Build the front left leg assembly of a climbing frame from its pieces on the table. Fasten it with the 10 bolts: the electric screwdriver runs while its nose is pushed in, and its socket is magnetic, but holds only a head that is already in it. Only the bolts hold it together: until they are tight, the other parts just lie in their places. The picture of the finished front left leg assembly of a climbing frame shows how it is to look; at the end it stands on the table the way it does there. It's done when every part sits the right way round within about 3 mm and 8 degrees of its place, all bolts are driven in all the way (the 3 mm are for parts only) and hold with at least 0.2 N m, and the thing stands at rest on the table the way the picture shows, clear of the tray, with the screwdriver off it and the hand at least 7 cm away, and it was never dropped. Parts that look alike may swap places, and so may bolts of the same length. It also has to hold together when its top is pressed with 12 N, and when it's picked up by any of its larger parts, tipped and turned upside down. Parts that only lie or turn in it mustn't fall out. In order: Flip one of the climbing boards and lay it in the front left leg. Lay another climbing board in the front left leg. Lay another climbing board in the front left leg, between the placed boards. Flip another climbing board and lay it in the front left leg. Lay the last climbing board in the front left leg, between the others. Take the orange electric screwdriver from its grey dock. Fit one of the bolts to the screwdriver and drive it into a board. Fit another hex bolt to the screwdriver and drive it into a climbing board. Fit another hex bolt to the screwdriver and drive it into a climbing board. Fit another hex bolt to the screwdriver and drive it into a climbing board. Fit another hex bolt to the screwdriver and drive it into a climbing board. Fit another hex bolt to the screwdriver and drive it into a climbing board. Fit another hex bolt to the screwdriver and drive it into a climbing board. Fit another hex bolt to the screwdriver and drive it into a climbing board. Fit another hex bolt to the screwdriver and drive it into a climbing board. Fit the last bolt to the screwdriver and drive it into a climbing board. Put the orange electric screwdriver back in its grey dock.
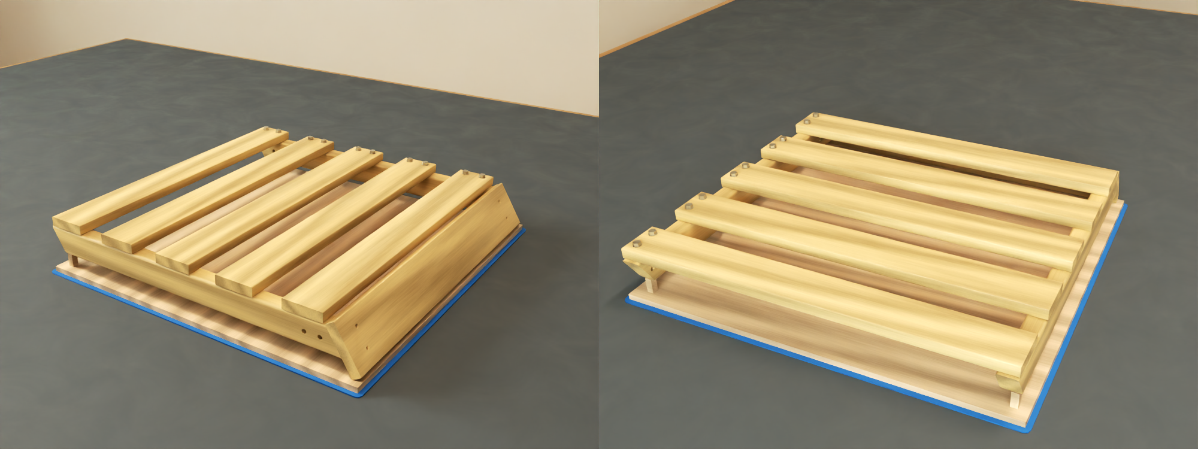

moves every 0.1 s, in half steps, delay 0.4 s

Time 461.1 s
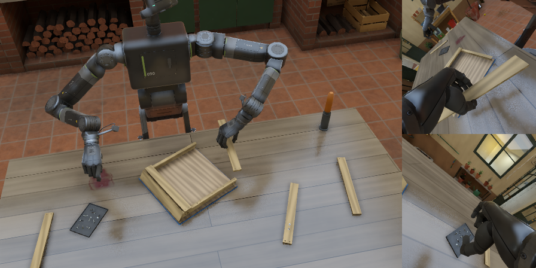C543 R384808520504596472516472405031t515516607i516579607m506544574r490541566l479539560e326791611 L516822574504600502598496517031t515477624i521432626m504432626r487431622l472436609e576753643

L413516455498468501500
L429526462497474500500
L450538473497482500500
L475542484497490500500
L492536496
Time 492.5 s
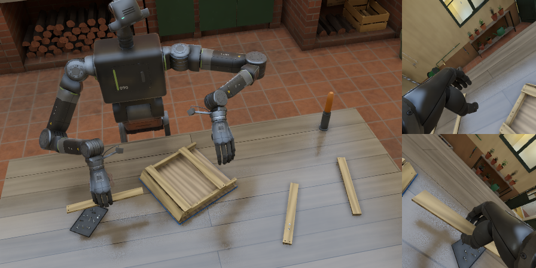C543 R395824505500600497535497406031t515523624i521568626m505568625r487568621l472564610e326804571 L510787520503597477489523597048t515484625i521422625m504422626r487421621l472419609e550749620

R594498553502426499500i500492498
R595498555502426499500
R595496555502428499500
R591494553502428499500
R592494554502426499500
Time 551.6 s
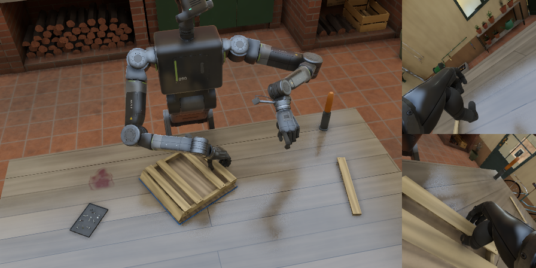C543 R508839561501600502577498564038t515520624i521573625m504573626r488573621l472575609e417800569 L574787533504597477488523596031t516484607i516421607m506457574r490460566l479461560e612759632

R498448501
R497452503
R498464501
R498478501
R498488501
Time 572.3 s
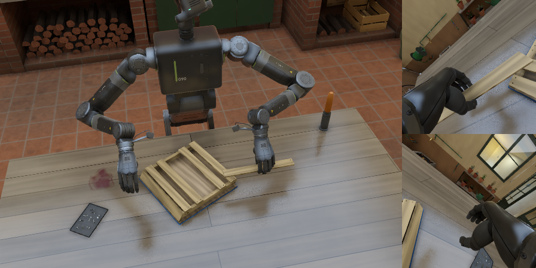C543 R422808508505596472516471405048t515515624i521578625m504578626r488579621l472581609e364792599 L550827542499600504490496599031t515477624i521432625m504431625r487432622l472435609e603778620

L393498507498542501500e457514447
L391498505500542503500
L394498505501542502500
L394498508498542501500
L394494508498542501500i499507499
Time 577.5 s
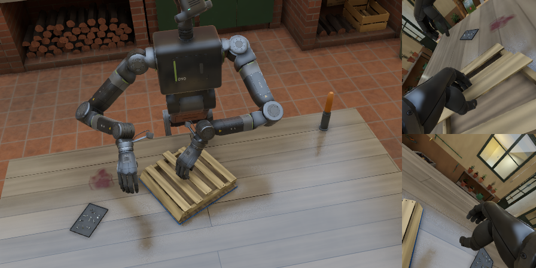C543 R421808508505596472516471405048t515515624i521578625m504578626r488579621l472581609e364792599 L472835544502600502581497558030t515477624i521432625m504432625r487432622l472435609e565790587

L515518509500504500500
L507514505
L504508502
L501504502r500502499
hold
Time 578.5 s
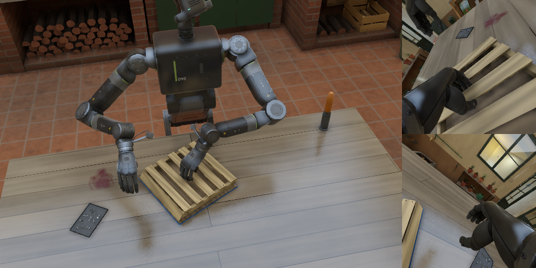C543 R421808508505596472516472405048t515515624i521578625m504578626r488579621l472581609e364792599 L476841547502600502584497554030t515477624i521432625m504432625r488432621l472435609e569791591

L501504502
L501504502
L501502502t502487497i500509498m500504499r500502499l500502500
L500502500m500505499
hold
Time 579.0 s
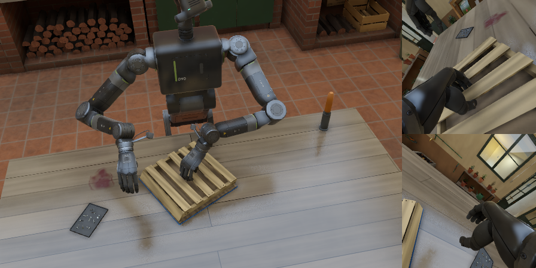C543 R421808508505596472516471405048t515515624i521578625m504578626r488579621l472581609e364792599 L476841547502600502584497554031t514477624i521432625m504432625r488431622l472435609e569791591

Lt501488497m500504499
hold
Ll500501500
L501498502
hold
L501498502i500508498
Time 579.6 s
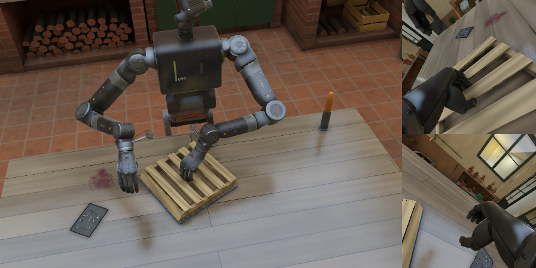C543 R421808508505596472516471405048t515515624i521578625m504578626r488579621l472581609e364792599 L476842547502600502584497554026t515474624i521434625m504433625r488432621l472437609e569792591

hold
hold
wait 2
L503500500
hold
hold
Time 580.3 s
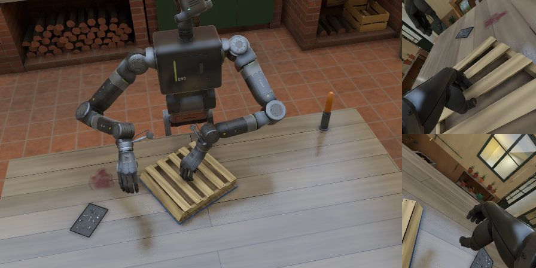C543 R421808508505596472516471405048t515515624i521578625m504578626r488579621l472581609e364792599 L476842547502600502584497554025t515473624i521434625m504434625r488433621l472438609e569791591

hold
hold
Lt501488497
hold
hold
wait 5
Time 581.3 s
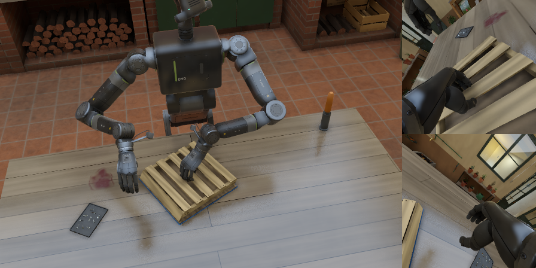C543 R421808508505596472516471405048t515515624i521578625m504578626r488579621l472581609e364792599 L476842547502600502584497554024t515473624i521434625m504433625r488433621l472438609e569791591

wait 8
L503500503
Ll500498500
L502500506l500500499
L502500506
Ll500501500
L503500503500498500500
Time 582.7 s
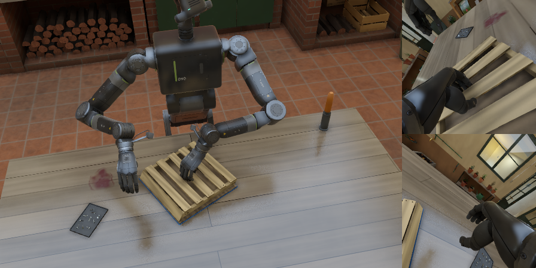C543 R421808508505596472516471405048t515515624i521578625m504578626r488579621l472581609e364792599 L476842547502600502584497554025t516473624i521434625m504433625r488433621l472437609e569791591

hold
Ll500498500
Ll501500500
hold
Ll500501500
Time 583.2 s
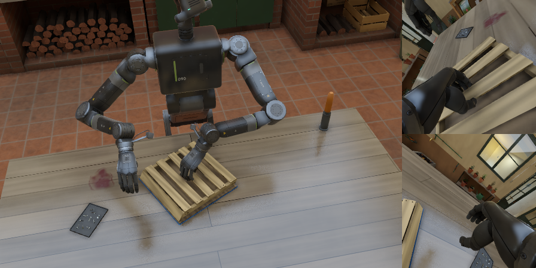C543 R421808508505596472516471405048t515515624i521578625m504578626r488579621l472581609e364792599 L476841548502600502584497555025t515473624i521434625m504433625r488433621l472438609e569792591

hold
Ll500498500
Ll499500500
Ll500501500
Ll500501500
Ll500498500
Ll501500500
hold
Ll500501500
Ll500498500
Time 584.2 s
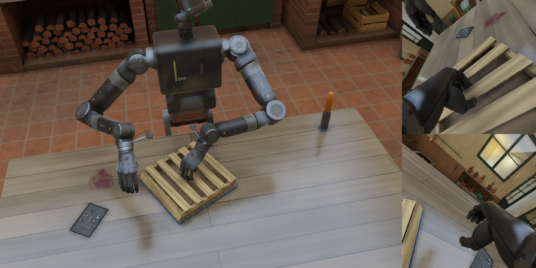C543 R421808508505596472516471405048t515515624i521578625m504578626r488579621l472581609e364792599 L476841548502600502583497555025t516473624i521434625m504433625r488433621l472438609e569792591

Ll499500500
Ll500498500
Ll500501500
hold
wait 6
Ll500498500
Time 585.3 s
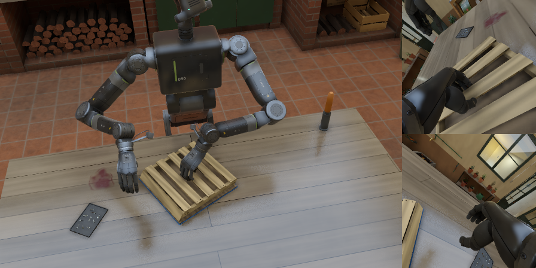C543 R421808508505596472516471405048t515515624i521578625m504578626r488579621l472581609e364792599 L476842548502600502583497555025t516473624i521434625m504433625r488433621l472437609e569792591

Ll500501500
Ll500501500
hold
hold
hold
hold
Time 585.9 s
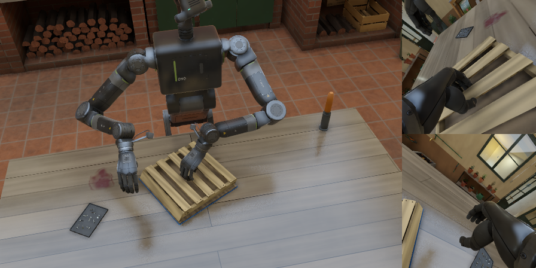C543 R421808508505596472516471405048t515515624i521578625m504578626r488579621l472581609e364792599 L476842548502600502583497555025t516473624i521434625m504433625r488433621l472437609e569792591

L500500500500498500500
hold
L500500500500498500500
hold
hold
Ll500497500
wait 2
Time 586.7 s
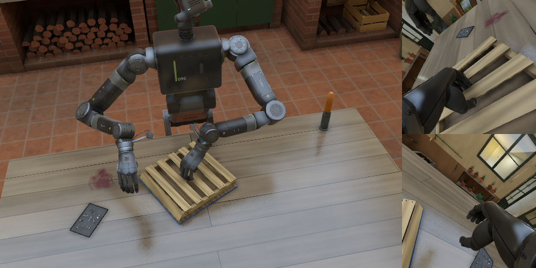C543 R421808508505596472516471405048t515515624i521578625m504578626r488579621l472581609e364792599 L476842547502600502583497556024t516473624i521434625m504433625r488433621l472438609e569792591

Ll500502500
hold
hold
hold
hold
hold
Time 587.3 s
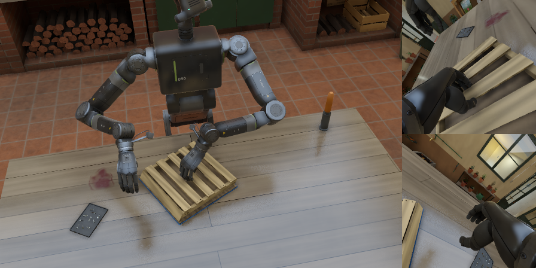C543 R421808508505596472516471405048t515515624i521578625m504578626r488579621l472581609e364792599 L476841547502600502583497556025t516473624i521434625m504433625r488433621l472436609e569792591

Lr500500501
hold
Lr500501500
Ll500497500
Ll501500500
hold
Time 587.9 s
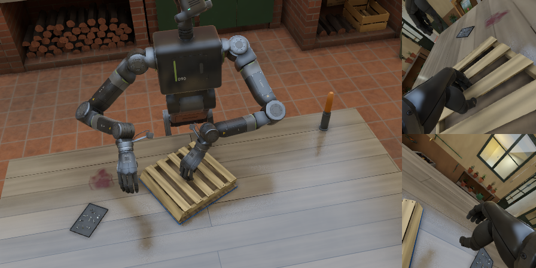C543 R421808508505596472516471405048t515515624i521578625m504578626r488579621l472581609e364792599 L476842547502600502583497556025t516473624i521434625m504433625r488433621l472438609e569792591

Ll500501500
hold
hold
hold
Lr500501500
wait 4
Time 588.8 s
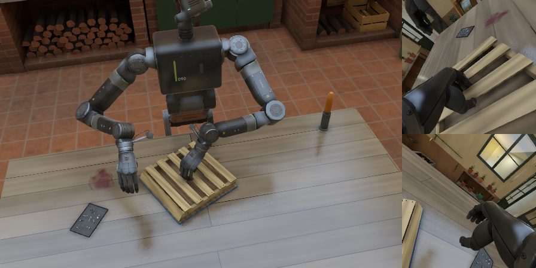C543 R421808508505596472516471405048t515515624i521578625m504578626r488579621l472581609e364792599 L476842547502600502583497556025t516473624i521434625m504433625r488433621l472437609e569792591

Lt500492498i500505499m500502499
Lt500499500i500501500m499500500r500499500l500499500
Lt500502500i500498500m500498500r500498500l500497500
Lt500503500i500497500m500497500r500497500l500495500
Lt500504500i500496500m501496500r500496500l500494500
Lt500503500i500496500m500496500r500496500l500493500
Ll500492500
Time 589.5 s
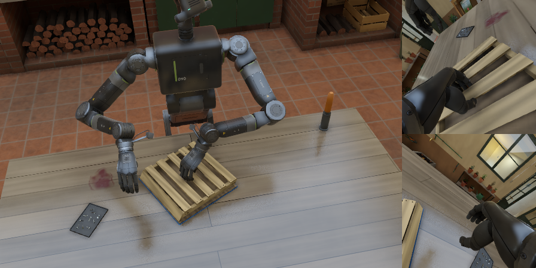C543 R421808508505596472516471405048t515515624i521578625m504578626r488579621l472581609e364792599 L476842547502600502583497556027t515474624i521433625m504432625r488432621l472437609e569792591

hold
L501496502t500501500
L501488502
L501478502
L500464500
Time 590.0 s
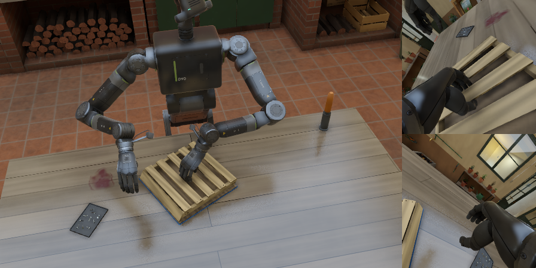C543 R421808508505596472516471405048t515515624i521578625m504578626r488579621l472581609e364792599 L476842547502600502583497556036t515478624i521427625m504427625r488427621l472426609e569792591

L498454501
L501448502
L503450500
L504462502
L503472500
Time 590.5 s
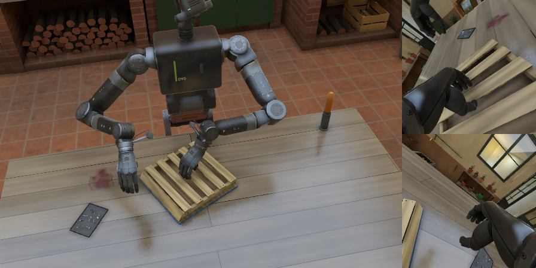C543 R421808508505596472516471405048t515515624i521578625m504578626r488579621l472581609e364792599 L476837547502600502583497556037t515479624i521427625m504427625r488427621l472425609e569791590

hold
L501494502
hold
L501498502
hold
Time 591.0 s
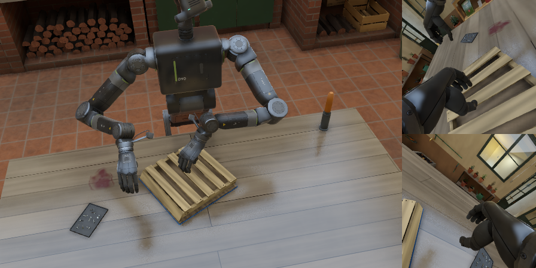C543 R421808508505596472516471405048t515515624i521578625m504578626r488579621l472581609e364792599 L476827547502600502583497556037t515479624i521427625m504427625r488427621l472424609e570787588

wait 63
Rt500497501i500504501m500496498r500499500
Rt500489501i498513501m501482488r500487496l501493500
Rt500480500i496519500m502470470r501470479l505472492
Rt500477498i495519498m502474460r502464455l507459471
Rt500483497i496515497m502485463r502477453l505468456
Rm501495483r501492472l501487463
Rm500498493l500500480
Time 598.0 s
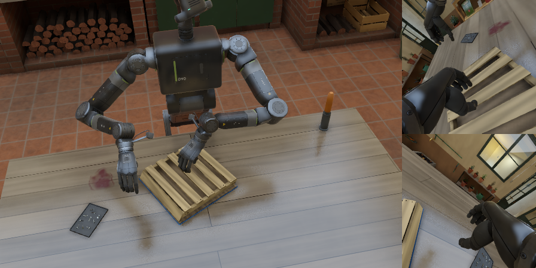C543 R421808508505596472516471405053t515508626i520587627m504565618r488570619l473576609e364792599 L476827547502600502583497556037t515479624i521427625m504427625r488427621l472424609e570787587

Rt500499500i500501500m500500497r500500498
Rr500500498l500501497 Lt500501501
Rr500500498l501500499 Lt505498501i500499499
Rr500500498 Lt528485498i500498495m500498498r500499499
Lt547464486i501499489m500496494r500496497l499501498
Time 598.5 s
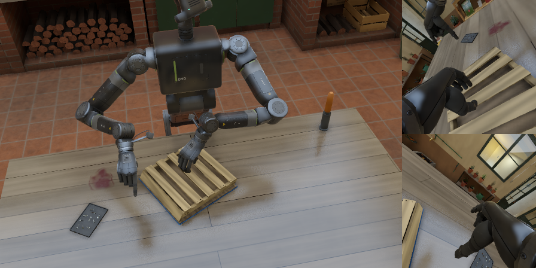C543 R421808508505596472516471405072t515488623i515606624m506543577r490539570l478539562e364792599 L476827547502600502583497556037t515479624i521427625m504427625r488427621l472424609e570787587

Lt546446469i502493485m501495490r499497491l498505492
Rr500501499 Lt522441458i502493486m501491490r499497489l497507486
Li501494492m500493495r500498491l497504487
Lt496480483i500497496m500494496r500495496l497501491
Lt496493496r500498496l498500495
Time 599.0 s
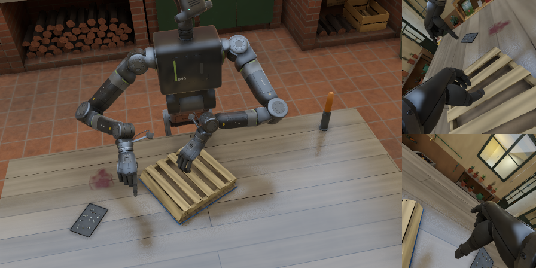C543 R421808508505596472516471405072t515488623i515606624m506544575r490539567l479539560e364792599 L476827547502600502583497556016t554457618i522427617m504425620r488425619l472426608e570787587

Lt497497499
R504498502t500503501i500497501 Lr500501498l500500499
R518502506507500502500t500508502i500492502
R537506511515500503500t500511501i500489501
R561512518525500506500t500512500i500488500
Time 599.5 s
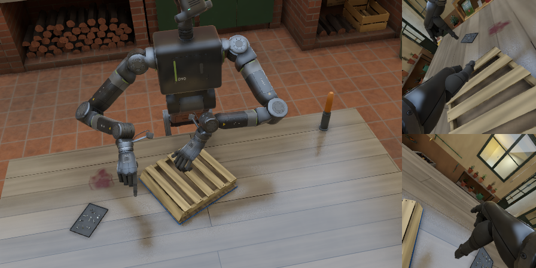C543 R421808508505596472516471405072t515488623i515606624m506544575r490540567l479539560e364792599 L476827547502600502583497556000t567406580i523419605m505416611r487421607l468432591e570787587

R576518521532500505500t500509498i500489494
R567516520529500505500t500509493i500487486
R549510517521500504500t501512486i501488484
R524504511511500504500t500510485i501490489
Rt501509489i502490496
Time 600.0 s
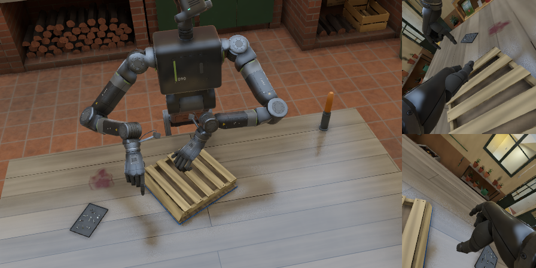C543 R430811511503599485516484403052t515501624i515591625m506544575r490540567l479539560e369795593 L476827547502600502583497556000t564405580i523419605m505416611r487422606l469432591e570786587

Rt501511495i501491499
Rt501510498i501489500
Rt501511499i501489500
Ri501494500 B498502500
Ri501496500 B494506500
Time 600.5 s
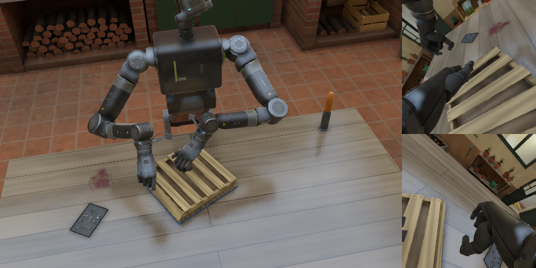C543 R438813513500600498516498401026t516517608i517572608m506544575r490540567l479539560e379797585 L476827547502600502583497556000t564405580i523419605m505416611r487422606l469432591e570787587

Rt500506500 B487513500
Rt500496499i501496498m500500499r500500499l500500499 B481519500
Rt500500498i500495497m500500497r500500497l500500498 B474526500
R505494506t501503497i501493496l500500497 B469531500
Rm500500497r500500497 B463536500
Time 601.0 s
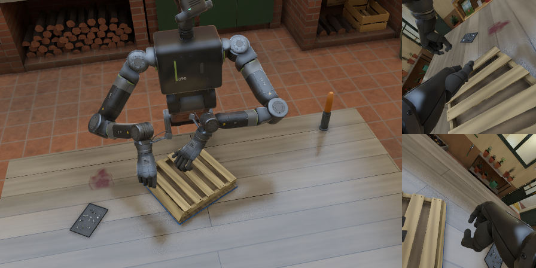C543 R439814514500600498516498401007t517530606i518561608m506543575r490540567l479539560e380797586 L477827549502600502583497556000t564405580i523419605m505416611r487422606l469432591e570787588

Rm500500497r500500497l501501497 B459540501
Rt500500502i499506503m500500502r500500502l500500502 B455545501
Rt499500503m500500502r500500502l500500502 B453548500
Rr500501503l500499502 B450550500
Rm500500502r500500502l500500502 B448551500
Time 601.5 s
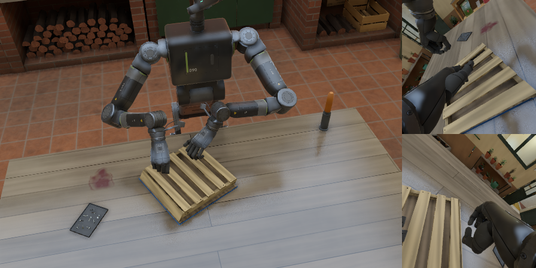C543 R452813533500600498516498401000t518534604i520553604m506543571r490540563l479539557e391797602 L490827567502600502583497556000t564405580i523419605m505416611r487422606l469432591e582787605

B447552501
B449551500
B449551500
B452549500
B455545501
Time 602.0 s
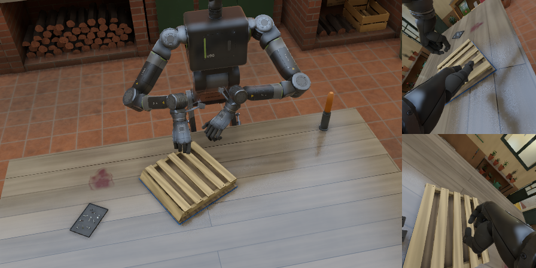C543 R474813562500600498516498401002t517534607i518560608m506543573r490540566l479539559e412797631 L511827596502600502583497556000t564405580i523419605m505416611r487422606l469432591e603787634

B459541500
B462538500
B467532500
B473526501
B479521500
